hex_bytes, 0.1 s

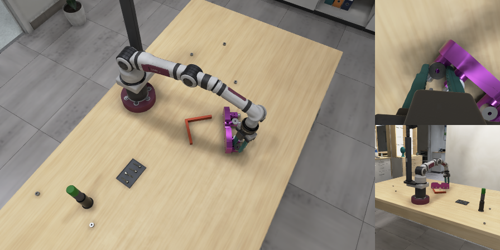R 223 1117 529, -15 98 -11, -57 0 82, 31. Camera 1158, 0 87 50, 100 0 0

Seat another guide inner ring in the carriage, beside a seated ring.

8008008008008008006DD
